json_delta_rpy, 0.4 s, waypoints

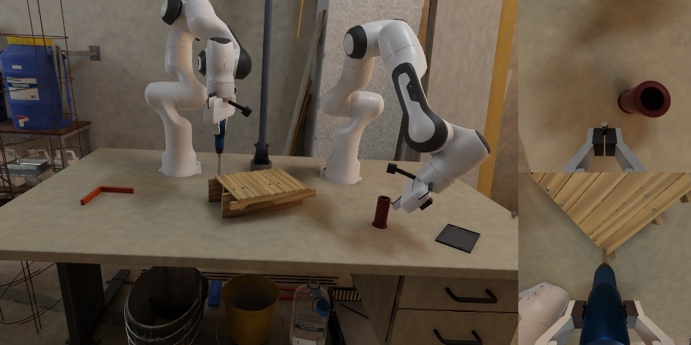R 354 -153 268, 0 0 -100, 97 -25 0, 36. L 552 402 106, -27 -54 -80, -89 45 0, 2. Camera 1473 -35 515, -94 2 -33, 0 100 5

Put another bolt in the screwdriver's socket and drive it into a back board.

{"right": {"position": {"x": -0.3, "y": -0.8, "z": -4.3}, "rotation": {"roll": 0.2, "pitch": -0.5, "yaw": 0.0}, "grip": 0.34}, "left": {"position": {"x": -15.5, "y": -77.3, "z": 19.7}, "rotation": {"roll": -15.3, "pitch": 7.6, "yaw": 6.8}, "grip": 0.00}}
